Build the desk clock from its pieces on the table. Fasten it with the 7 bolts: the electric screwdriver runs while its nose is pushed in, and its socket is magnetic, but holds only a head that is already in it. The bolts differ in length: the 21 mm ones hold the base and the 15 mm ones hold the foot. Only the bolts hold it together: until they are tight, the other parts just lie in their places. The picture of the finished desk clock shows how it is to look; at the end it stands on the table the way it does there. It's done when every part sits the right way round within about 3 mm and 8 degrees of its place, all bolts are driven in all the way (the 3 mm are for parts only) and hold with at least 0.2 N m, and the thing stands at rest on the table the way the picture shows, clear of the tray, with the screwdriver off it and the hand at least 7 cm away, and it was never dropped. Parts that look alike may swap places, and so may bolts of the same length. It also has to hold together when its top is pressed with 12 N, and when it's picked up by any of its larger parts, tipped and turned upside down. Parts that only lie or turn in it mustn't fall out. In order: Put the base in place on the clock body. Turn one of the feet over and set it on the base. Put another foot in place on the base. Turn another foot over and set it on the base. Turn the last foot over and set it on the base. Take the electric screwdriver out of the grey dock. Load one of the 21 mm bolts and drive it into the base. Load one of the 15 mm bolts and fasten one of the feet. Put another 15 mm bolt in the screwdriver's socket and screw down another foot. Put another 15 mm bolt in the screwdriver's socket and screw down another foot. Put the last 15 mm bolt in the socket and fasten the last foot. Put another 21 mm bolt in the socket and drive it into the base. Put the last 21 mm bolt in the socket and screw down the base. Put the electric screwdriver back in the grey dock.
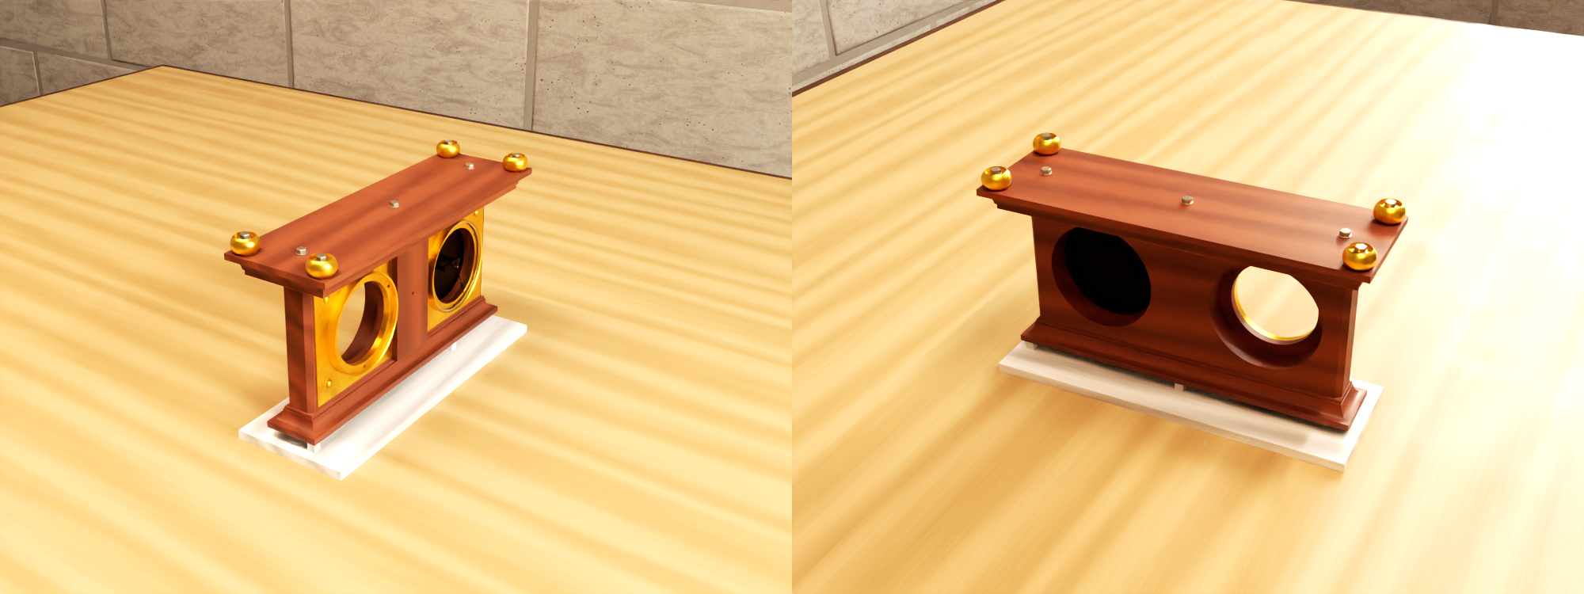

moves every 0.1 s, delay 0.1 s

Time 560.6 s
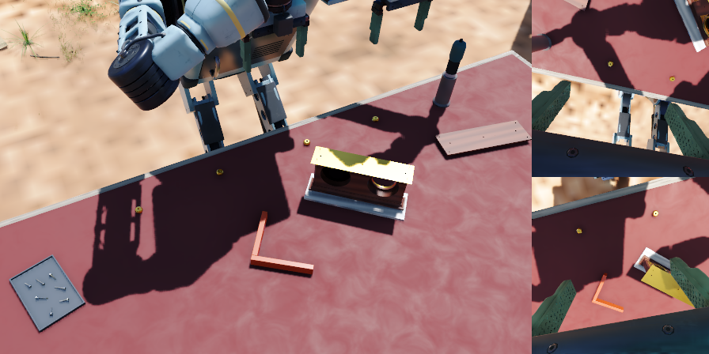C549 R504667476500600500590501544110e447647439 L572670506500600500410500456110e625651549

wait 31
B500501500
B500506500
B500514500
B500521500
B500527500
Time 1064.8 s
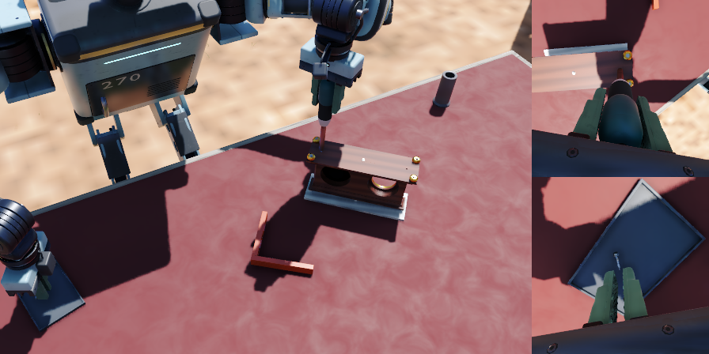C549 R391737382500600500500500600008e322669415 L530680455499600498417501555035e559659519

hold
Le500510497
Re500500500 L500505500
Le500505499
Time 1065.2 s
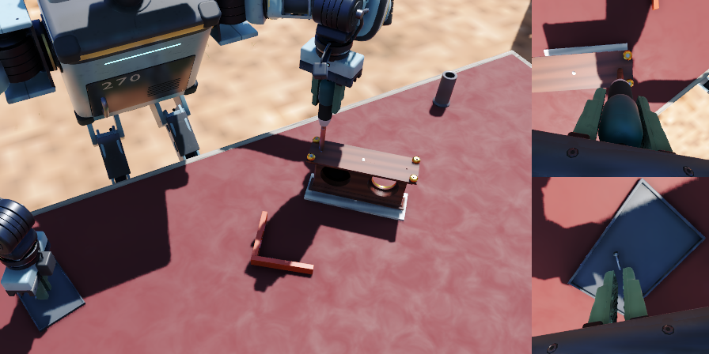C549 R391737382500600500499500600008e322670415 L530680455499600498417501555035e559660519

hold
hold
L500504499
hold
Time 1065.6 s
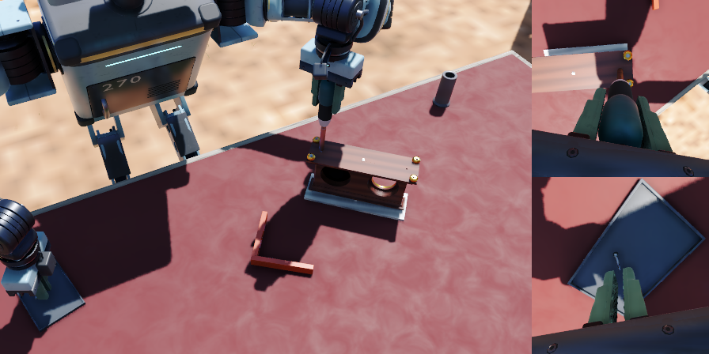C549 R391737382500600500500500600008e322670415 L530680456499600498417501555035e559661519

L500505500
hold
R499501500
R498503499500502500500 L500505499
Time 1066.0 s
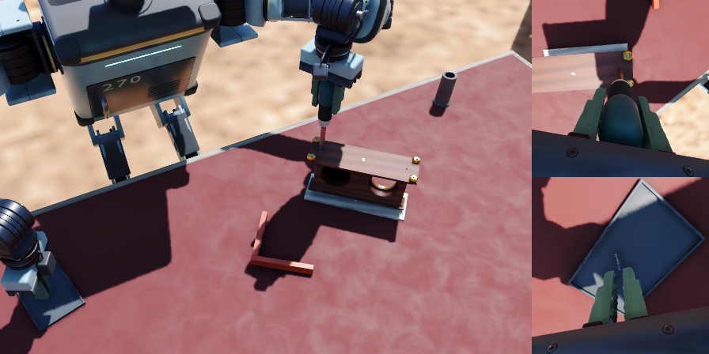C549 R391737382500600500500500600008e322670415 L530680456499600498417501555035e559661519

R497504499500503500500
R497505499500502500500
R498505500500502500500 L500505500
R498505500500502500500
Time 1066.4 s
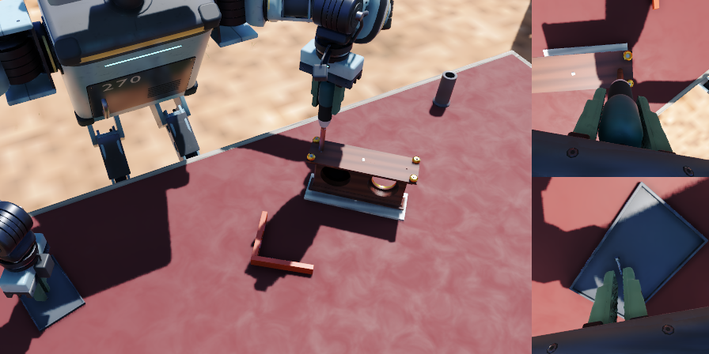C549 R390739382500600500502500600008e322670415 L530680455499600498417500555035e559661518

R498506500
R499506499
R500505499 L500505499
R500503500
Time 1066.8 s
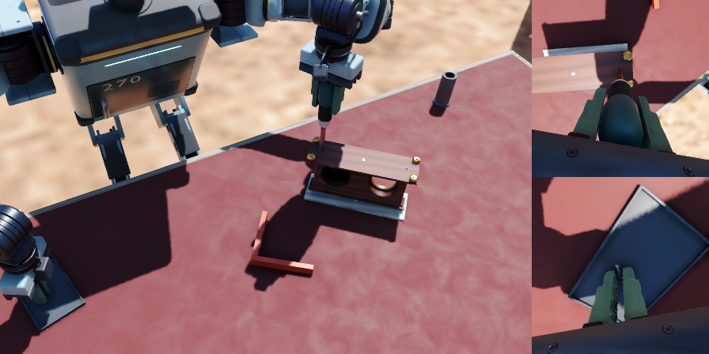C549 R389741382500600500504500600008e321671416 L530680455499600498417501555035e559661519

R500503500 L500505500
R500503500 L500505500
R500503500
hold
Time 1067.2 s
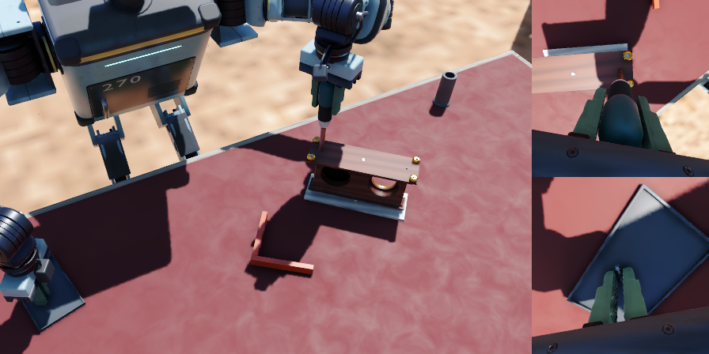C549 R389742382500600500504500600008e321672416 L530681455499600498417501555035e559661519

R500500500 L500505499
hold
hold
L500505500
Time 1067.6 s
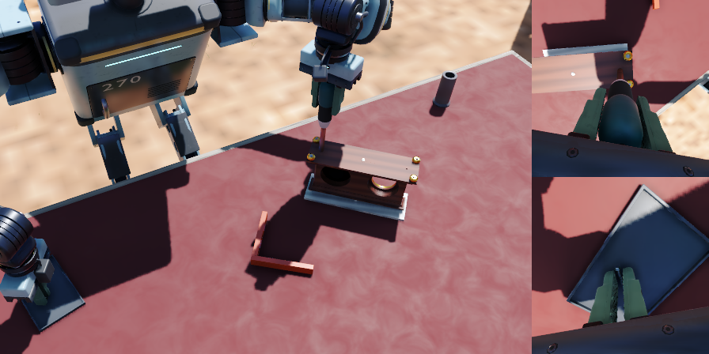C549 R389742382500600500504500600008e321672416 L530681455499600498417500555035e559661519

hold
hold
R501500499500500500491
hold
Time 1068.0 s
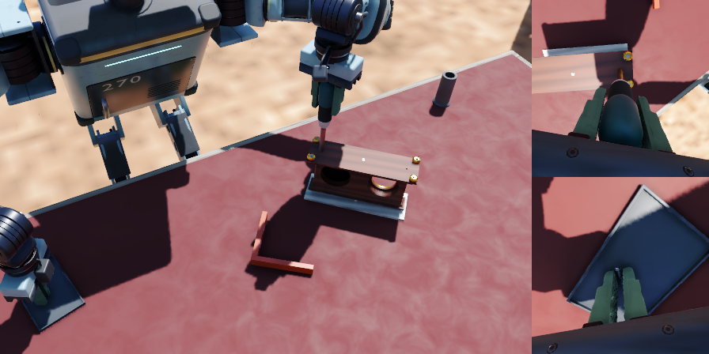C549 R389742382500600500504500600008e321672416 L530681455499600498417501555035e560661519

L500505499
hold
L500505500
L500506500
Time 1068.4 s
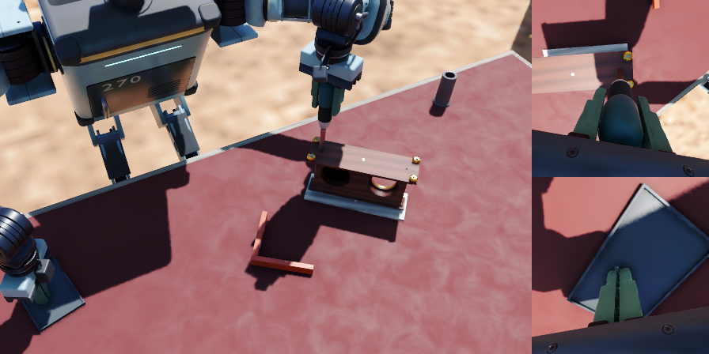C549 R389742382500600500504500600002e321672416 L530681455499600498417500555035e559661519

hold
hold
hold
hold
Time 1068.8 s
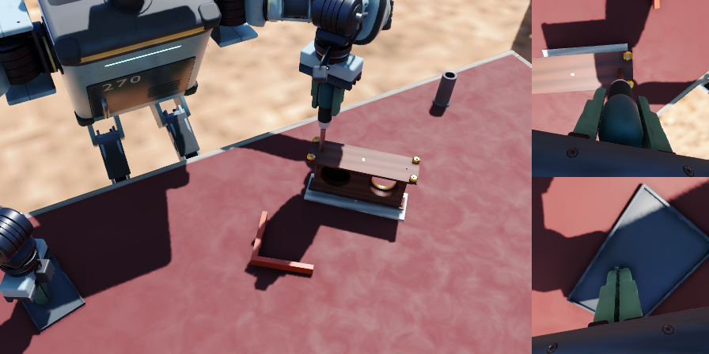C549 R389742382500600500504500600002e321672416 L530681455499600498417501555035e560662519

hold
hold
hold
hold
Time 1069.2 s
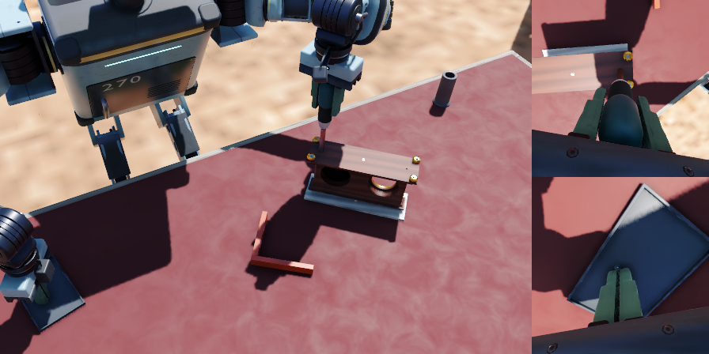C549 R389742382500600500504500600002e321672416 L530681455499600498417501555035e560662519

hold
L500506500
hold
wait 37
L501505499501499501500
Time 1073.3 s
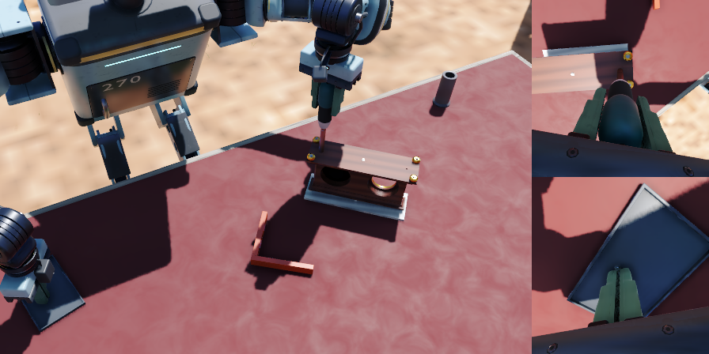C549 R389742382500600500504500600002e321672416 L530681455499600498417501555035e560662519

L501503499501497501500
R500499500 L500501500500495500500e500495503
R500494500e499498500 L499497501
R502489501500499500500 L499490500e499488502
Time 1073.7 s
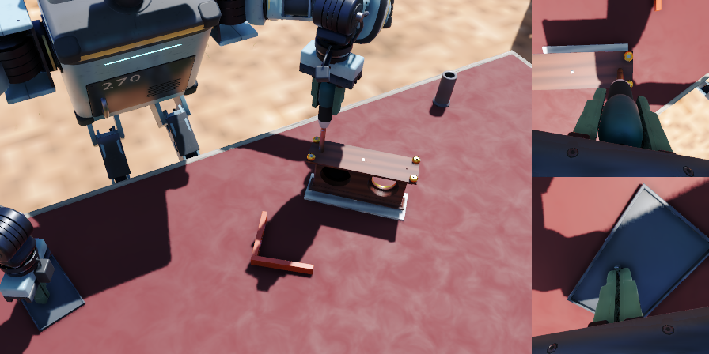C549 R389742382500600500504500600002e321671416 L530680455499600498414501551035e559661519

R505484503501495499500e499498501 L499478499e497475502
R511478503501489496500 L495469496e493466499
R517484507503482493500e501499499 L484472485e487465487
R524486508503476490500 L474474473500499500500e480462477
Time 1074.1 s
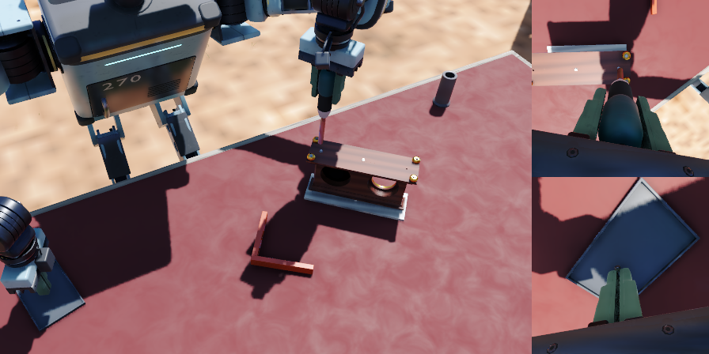C549 R392735383504600502492499600002e321670416 L529672454499600498414500551035e558652519

R529489509502472488500 L467484465500496500500e477468470
R530493511501472487500 L465495463500492500500
R530494511500472487500 L465500464499488500500
R530496511499472487500 L466504465499484500500e475491466
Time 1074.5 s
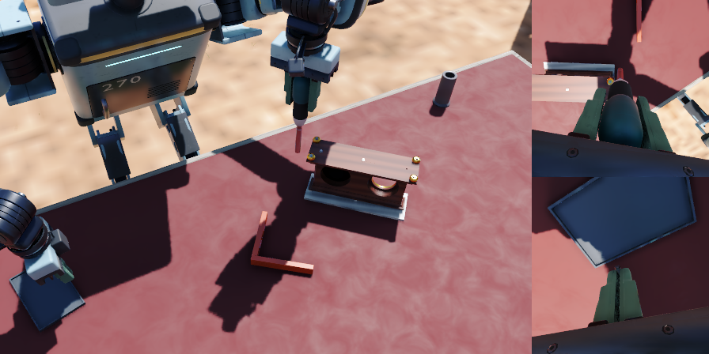C549 R405730388519598509452501588002e323670414 L514666439499600499410500543035e549639506

R530495510498473486500 L468506467499482500500
R531496511497473485500 L470510468500481500500
R531496511495474485500 L475516474500483500500
R530496511494475485500e509505496 L482520482499486500500
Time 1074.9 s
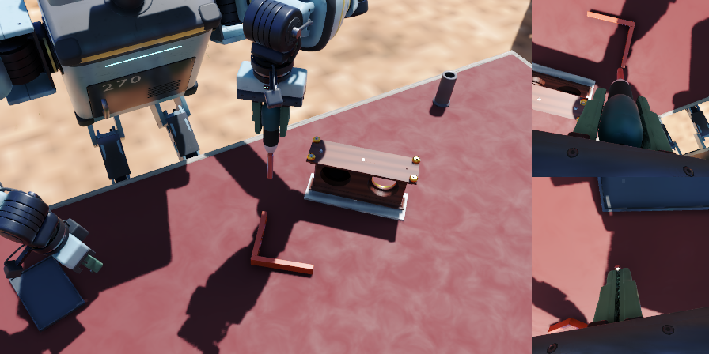C549 R418728392534592517422517561002e327673412 L501670424500600499402500518035e537637491

R530496511494475484500 L490522490499491500500
R531496512493475483500 L495521495500496500500
R530497512492476483500 L499517498
R530497511490477482500 L500509499
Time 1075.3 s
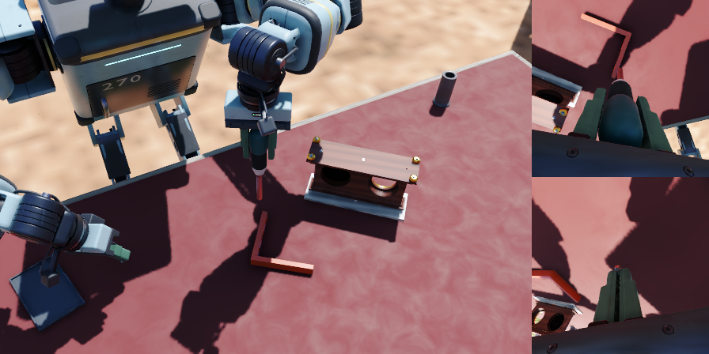C549 R432726398548584524413542525002e332676410 L497679420500600498400500506035e535640486

R529497511489478482500 L500503500
R530497512489478482500
R530497511488479482500
R530497511487480481500e513513497
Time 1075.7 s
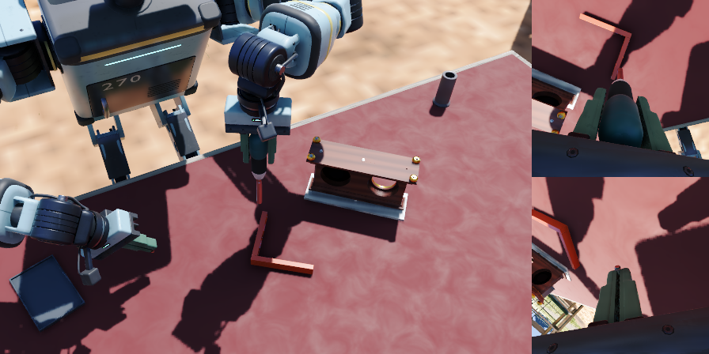C549 R445725403561574531426566488002e337682409 L497681420500600498400500506035e535641486

R530497511486481480500 Le500498502
R530496511486481480500
R530496511485482480500
R530497511484484479500
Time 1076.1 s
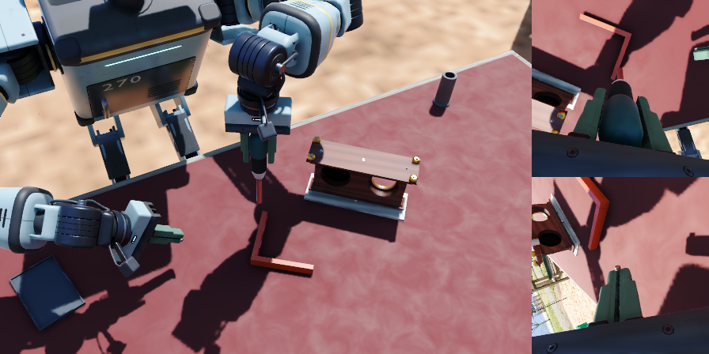C549 R458723408571561536456578455002e344689408 L497681420500600498400500506035e535641486

R530497511484485479500 L500500501
R529497511483486479500
R529497511482487478500
R529497510482488478500
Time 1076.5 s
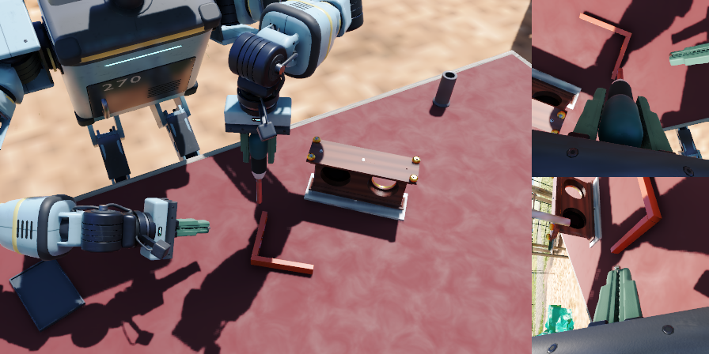C549 R471722413580545540494571430002e352698409 L497681420500600498400500506035e535641486

R528497510482489478500
R528497511481490478500
R528496511480492478500
R527496510481493478500
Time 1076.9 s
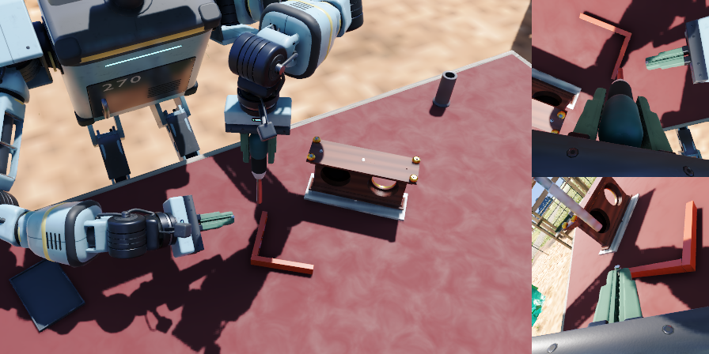C549 R484721417585529543528545415002e362710413 L497681420500600498400500506035e535641486

R523497508482494480500
R519498507484496483500
R516498506487498486500
R512498504490498489500
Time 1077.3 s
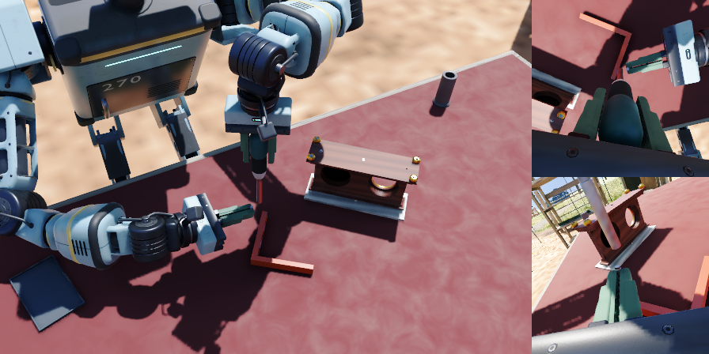C549 R494719421588515545543512411002e371719419 L497681420500600498400500506035e535641486

R508499502494499493500
R505499502496499495500
hold
hold
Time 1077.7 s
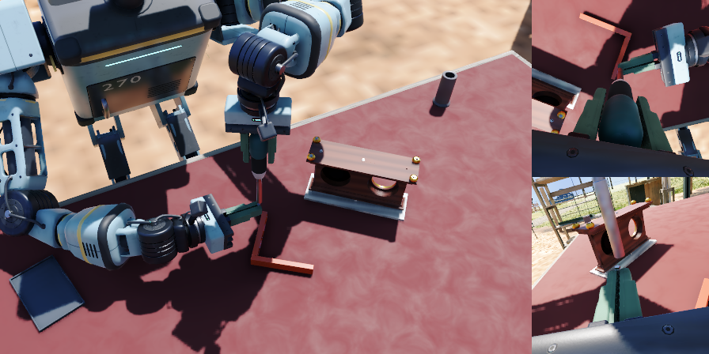C549 R497719422589510545545500411002e376723422 L497681420500600498400500506035e535641486

hold
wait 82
L500500500500501500500
L499502502500507500500
L499505504500514500500
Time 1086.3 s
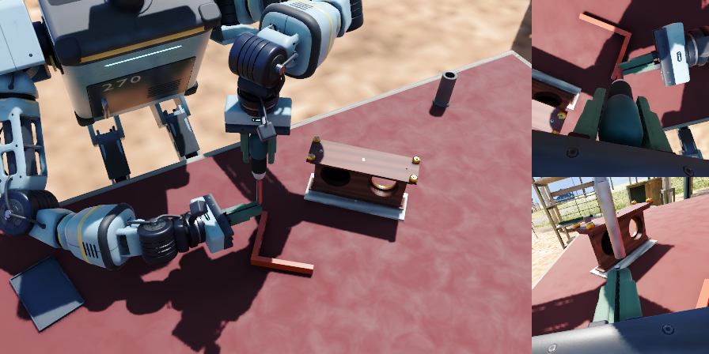C549 R497719422589510545545500411002e376723422 L497681420500600498400500508035e535641486

L499507504500518500500
L499507503500519500500
L500505501500518500500
L500503501500517500500
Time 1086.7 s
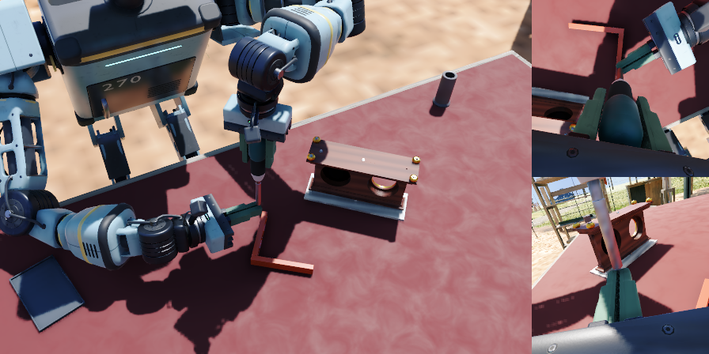C549 R497719422589510545545500411002e376723422 L496684421500600498406500535035e537644487

L500501501500517500500
L500500502500518500500
L500500500501518500500
L499501499501518500500
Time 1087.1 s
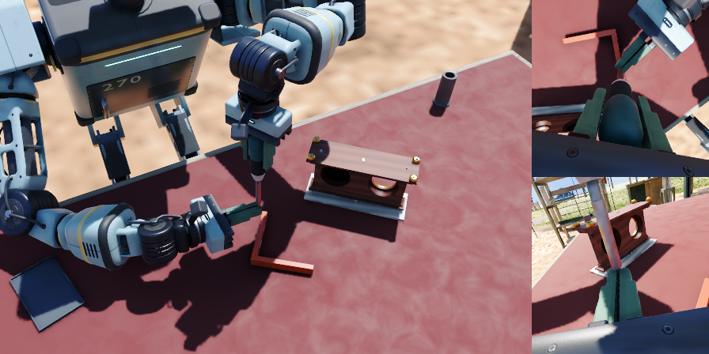C549 R497719422589510545545500411002e376723422 L496684422499600498419500558035e538645487

L499501499500518500500
L499500499500518500500
L500500499500517500500
L502500499500517501500
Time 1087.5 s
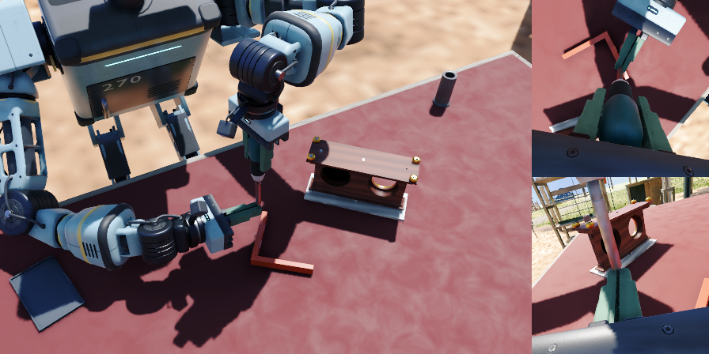C549 R497719422589510545545500411001e376723422 L496684421499600499438500578035e537647485

L502500500500518501500
L502500502499518500500
L500500502499518499500
L499500501500517499500
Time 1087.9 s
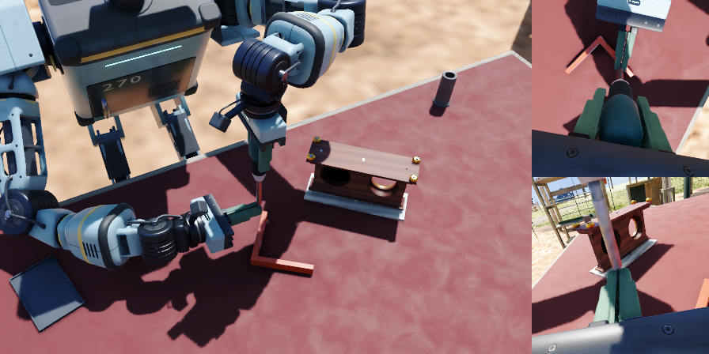C549 R497719422589510545545500411001e376723422 L497684422498600499462500592035e538649485

L500500501500517500500
L499500501500518500500
L499500501500518500500
L498500499501518500500
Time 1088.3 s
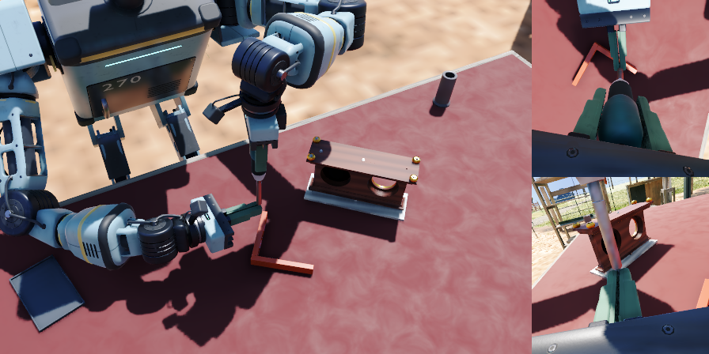C549 R497719422589510545545500411001e376723422 L497684422498600499488501599035e538650485

L498500499501517500500
L499500499500517500500
L501499500500518501500
L501499501500518501500
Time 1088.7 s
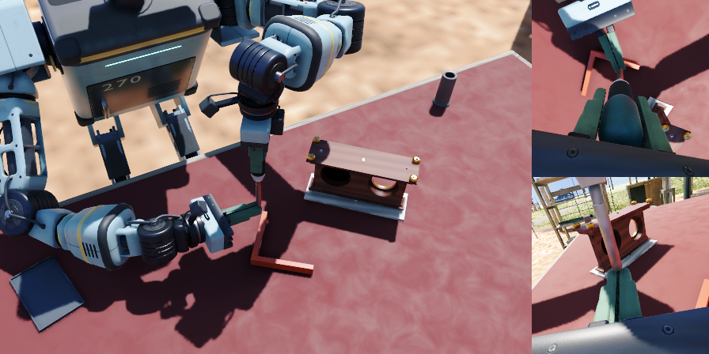C549 R497719422589510545545500411001e376723422 L496685421499600500515500599035e537651484

L500500501500517500500
L500500501500516500500
L500500501500510500500
hold
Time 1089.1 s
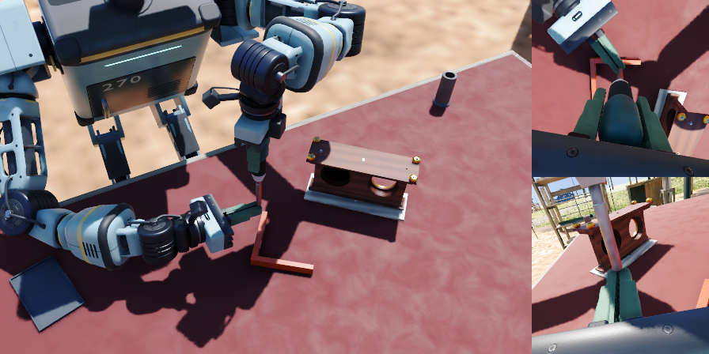C549 R497719422589510545545500411002e376723422 L496685422498600500539501592035e537653484

L500499499501501500500
L500499499
hold
Le494541486
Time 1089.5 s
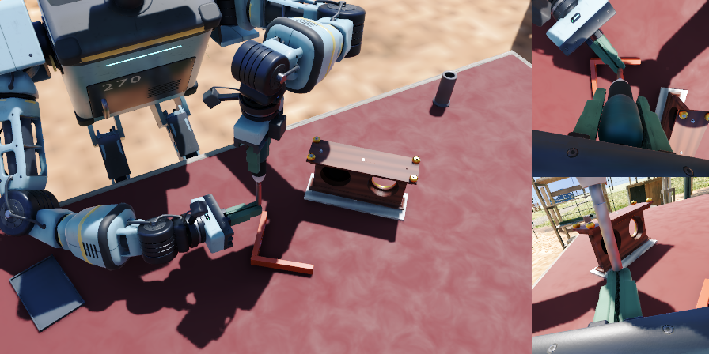C549 R497719422589510545545500411002e376723422 L496685421498600501540500591035e537653483

Re499499498
Le498518495
Re500496502
Le500504500
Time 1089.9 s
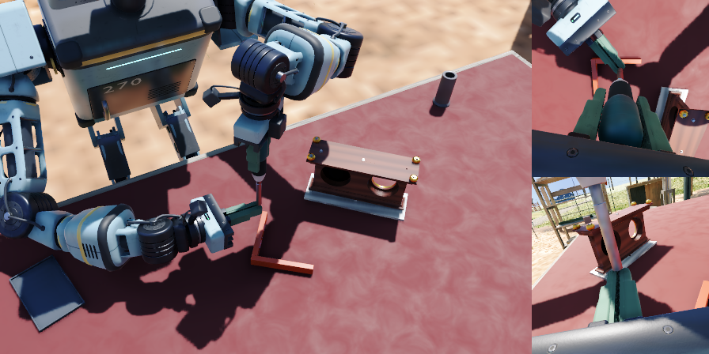C549 R497719422589510545546500411002e376723421 L497685422498600501540500591035e536662480

L500497500
hold
hold
hold
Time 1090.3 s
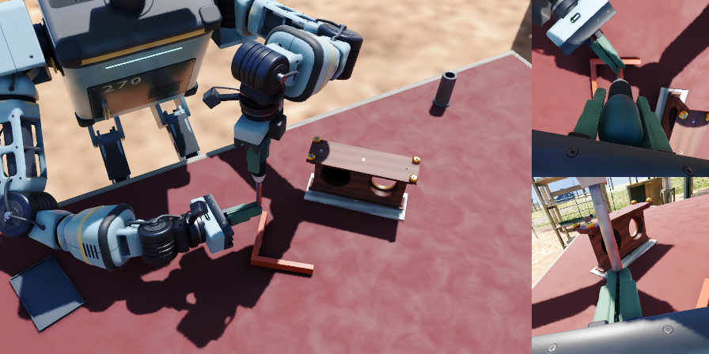C549 R497719422589510545545500411002e376723421 L497685421498600501540500592035e535663480

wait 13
R500500500500500500514
R500500500500500500511
hold
hold
